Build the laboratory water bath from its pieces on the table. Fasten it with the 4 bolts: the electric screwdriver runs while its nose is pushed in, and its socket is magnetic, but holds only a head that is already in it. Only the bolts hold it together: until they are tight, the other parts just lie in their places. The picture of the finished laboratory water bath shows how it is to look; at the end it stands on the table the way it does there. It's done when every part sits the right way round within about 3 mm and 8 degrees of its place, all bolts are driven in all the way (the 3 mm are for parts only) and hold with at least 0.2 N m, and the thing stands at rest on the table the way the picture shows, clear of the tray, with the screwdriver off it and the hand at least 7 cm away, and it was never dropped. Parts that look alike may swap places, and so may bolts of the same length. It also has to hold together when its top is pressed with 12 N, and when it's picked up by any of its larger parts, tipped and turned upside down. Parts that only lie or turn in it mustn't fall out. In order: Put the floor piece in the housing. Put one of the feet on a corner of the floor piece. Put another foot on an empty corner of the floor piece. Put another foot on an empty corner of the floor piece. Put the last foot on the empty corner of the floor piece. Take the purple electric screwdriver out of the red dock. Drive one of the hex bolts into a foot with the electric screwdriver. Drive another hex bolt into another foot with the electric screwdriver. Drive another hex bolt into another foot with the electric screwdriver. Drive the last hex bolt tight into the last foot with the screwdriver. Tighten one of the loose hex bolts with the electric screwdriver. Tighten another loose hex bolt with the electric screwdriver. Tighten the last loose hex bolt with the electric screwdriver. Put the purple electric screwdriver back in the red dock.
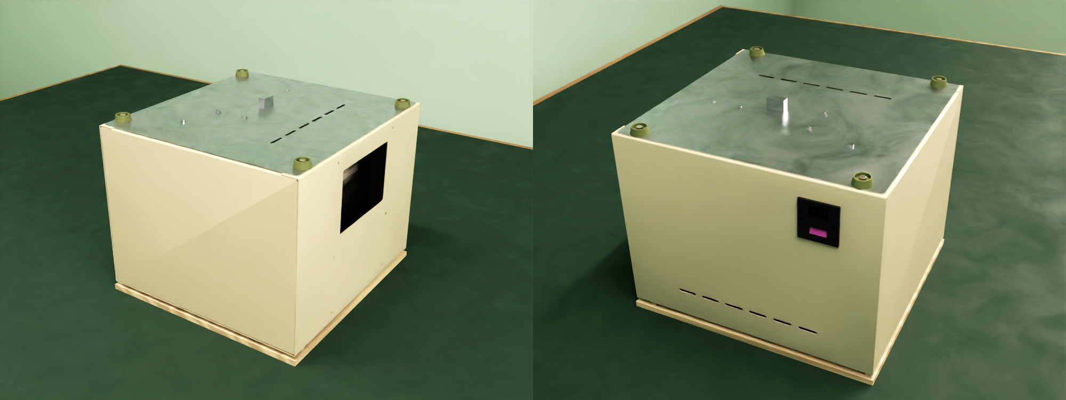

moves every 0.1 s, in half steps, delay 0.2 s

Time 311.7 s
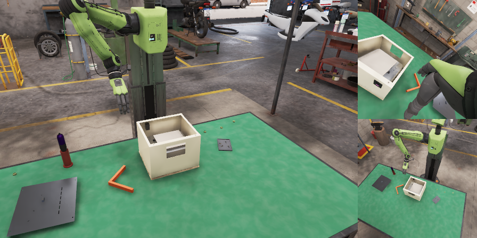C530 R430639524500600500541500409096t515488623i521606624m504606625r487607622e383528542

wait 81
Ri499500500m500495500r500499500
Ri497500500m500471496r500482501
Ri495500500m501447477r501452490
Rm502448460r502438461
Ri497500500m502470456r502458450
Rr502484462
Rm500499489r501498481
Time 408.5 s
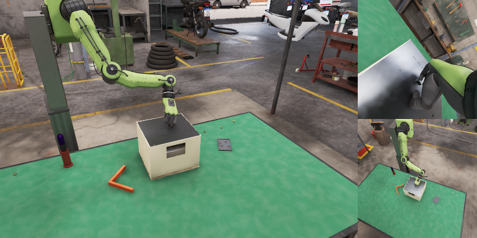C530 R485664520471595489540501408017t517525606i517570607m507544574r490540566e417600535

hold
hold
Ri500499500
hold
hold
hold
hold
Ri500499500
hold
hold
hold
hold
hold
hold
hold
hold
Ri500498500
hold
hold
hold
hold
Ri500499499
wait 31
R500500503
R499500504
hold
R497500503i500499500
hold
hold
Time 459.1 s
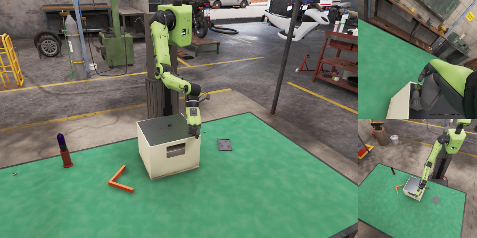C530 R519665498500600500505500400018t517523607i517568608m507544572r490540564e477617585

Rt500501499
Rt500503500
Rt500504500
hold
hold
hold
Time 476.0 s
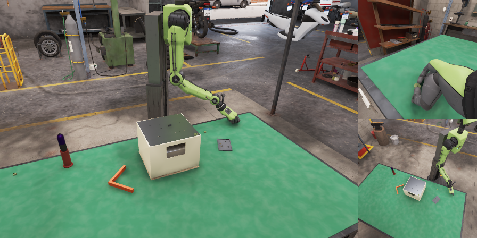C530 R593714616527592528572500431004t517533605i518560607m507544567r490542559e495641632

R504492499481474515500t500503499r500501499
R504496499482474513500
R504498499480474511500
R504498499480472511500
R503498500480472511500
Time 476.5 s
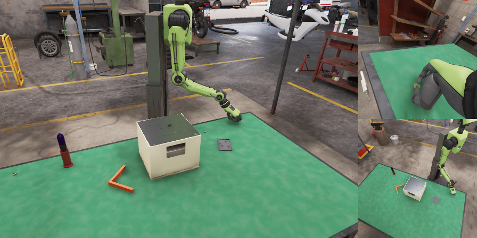C530 R594712615510598516585500447004t517533606i519560607m507544566r490542558e499641631

R504496499482472510500
R504496499482472507500
R503500500480472505500
R501502499480472503500r500499501
R501500499480472503500
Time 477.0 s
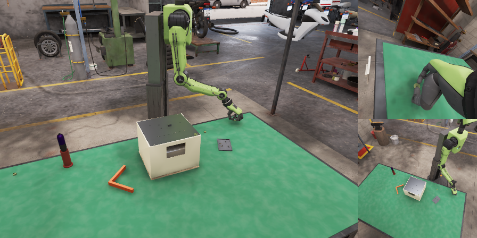C530 R594712614499600497597500475004t517533606i519560607m507544566r490543558e502641632

R501500501480472503500
R503498500480472503500
R503500500479472501500
R503500500479472501500
R500502500479472498500
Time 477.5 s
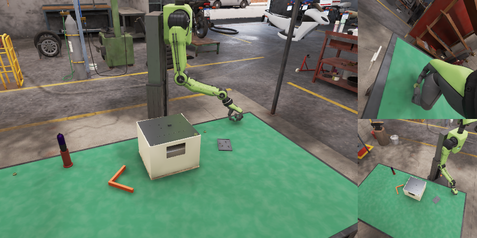C530 R595711613500598479600500499004t517533607i519560607m507544566r490542559e502641633

R501502499479472496500
R500502500477474494500
R501500501477474494500
R501500501477474494500
R501502499476476493500
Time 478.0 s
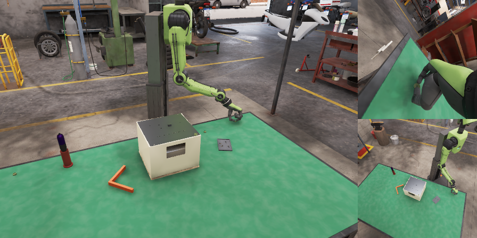C530 R596712612511591460597499524004t517533607i519560607m507544566r490542559e501641634

R500504500476476490500
R499504501475478488500
R499504501476480487500
R499502501475480486500
R499504501473480484500
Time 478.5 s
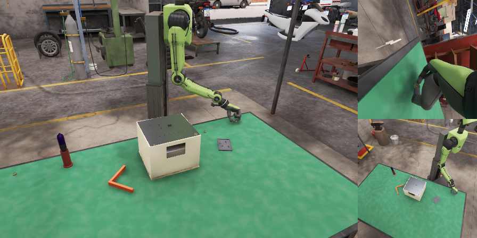C530 R596712611531577443588500547004t517533607i519560607m507544566r490542559e497641636

R497506503475484486500
R497506503483490489500t501503498
R499506501
R497506503
R497506506
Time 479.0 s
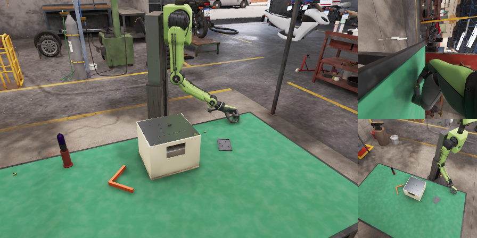C530 R596712612546561436582500558004t517533606i519560607m507544566r490542559e495641637

R496504507
R493504507500500503500
R491504508
R490504510500500500500
R491504511
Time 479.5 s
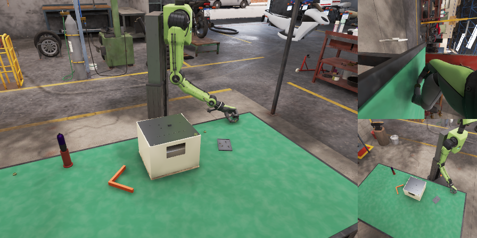C530 R596713613546561436581500558004t517533606i519560608m507544566r490542559e495642638

R491502511500500500500t500502499
R491500514500498500500t500501500i500499500
R489500517t500499500i500501500
R489498517t500498500i500502500
R491496514t500496501i500504500
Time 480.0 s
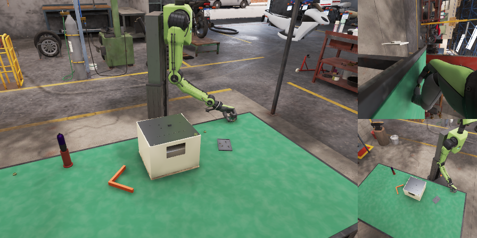C530 R593713616547561436581500559004t518533606i518560608m507544566r490542559e492642640

R496484507504502501500t500493501i499508500m500500503r500499502
R499472499511506503500m500500505r500499505
R500474494520512503500m500500506r500499505
R500486494527518504500t499499499m500500505r500500504
R500492494530520504500
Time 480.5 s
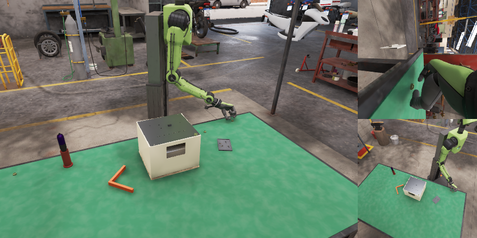C530 R591709618544566439582498557015t518525607i518568608m507544570r490540562e488641642

R501490496530520504500r500500502
R499492496528520506500m499500501
R500492494528522506500
R500492494527522504500m500500501
R500492494525522506500
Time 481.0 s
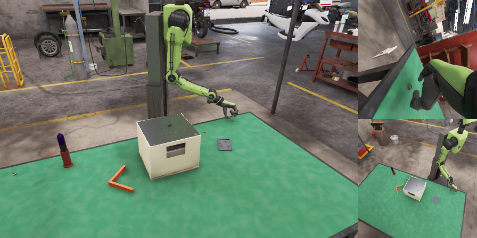C530 R591707618528584454593488535016t517525606i518569608m506544574r490540566e488641639

R500492494527524507500
R500492494525524506500
R497494494524524507500
R497494494524526507500
R500492494524526507500
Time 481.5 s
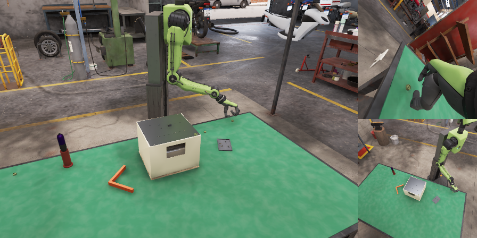C530 R590706617516594470598487514016t517525606i518569608m506544574r490540566e490641637

R500492494523526506500
R500492494523526506500
R499494496521528507500
R499494496521528507500
R499494496520528509500
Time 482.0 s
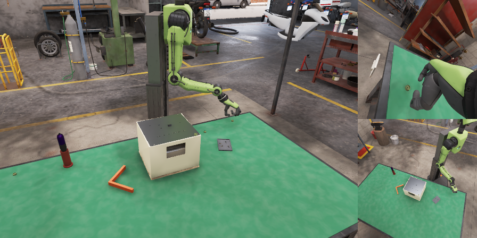C530 R589704616505599489599494486016t517525606i518569608m506544574r490540566e492641634

R499496496513518504500
R500498497504508501500
hold
hold
hold
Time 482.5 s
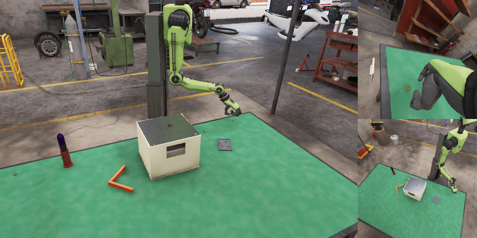C530 R589703616499600500595501469016t517525606i518569608m506544574r490540566e494641632

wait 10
R504518507500496497500
R511540514497492494500
R513548513497492494500
R510542507499496499500
R504532504500500503500
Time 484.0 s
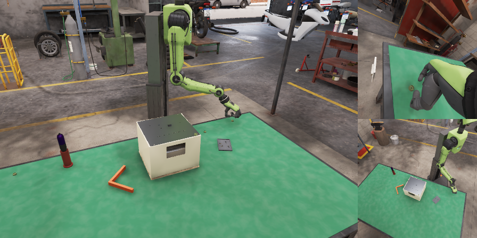C530 R591710618502600499596497474016t517525606i518569608m506544574r490540566e497641634

R501524501501500504500
R500512500
hold
Ri499501500
hold
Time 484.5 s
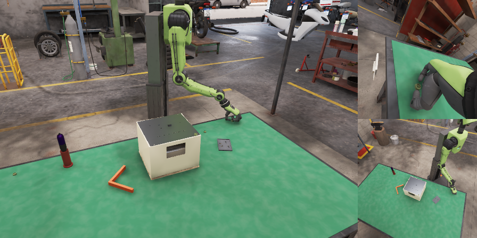C530 R591715618501600500597499474016t517525606i517569607m506544574r490540566e500641634

hold
Ri500500501
R500504500
hold
R497504500
hold
R497504500500500503500t501499501
hold
Ri499501502
hold
Rt500505500i500496501
Ri500495500
Ri501495500
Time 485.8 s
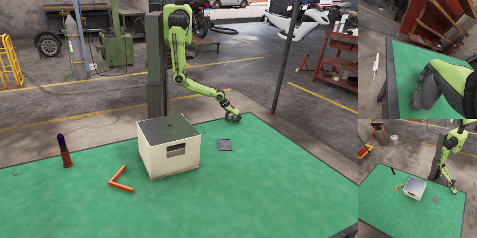C530 R591715618500600500597500474017t517524607i517569608m506544574r490540566e500641634

Ri500495500
Ri500495500
Rt500502500
Rt500503500i500496501
R500504500t500504500i500496501
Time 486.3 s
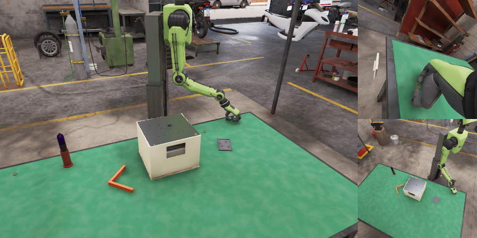C530 R591715618500600500597500474008t517530606i518561607m506544574r490540566e500641634

Rt500504500i500496501
Rt500500499i500499499
Rt501502499m500500497r500500498
Rr500500497
Ri500498500m500500497r500500497
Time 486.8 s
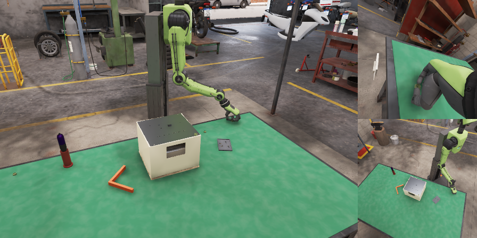C530 R591715618500600500597500474005t517531607i518559608m506544574r490540566e500641634

Rm500500497r500500497
Rm500500497
Rr500501498
R500502500
R500498500
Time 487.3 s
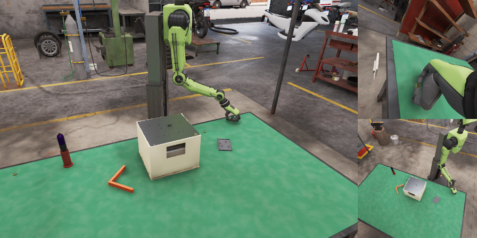C530 R591715618500600500597500474005t517532606i518560607m507544569r490540562e500641634

R500494500
R500490500t500502499i501496499
R499490499
hold
R501498499
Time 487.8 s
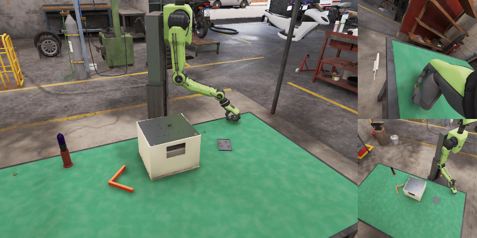C530 R591714618500600500597500474004t518532607i518559608m507544569r490541561e499641634

hold
hold
hold
hold
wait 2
Rt499502499
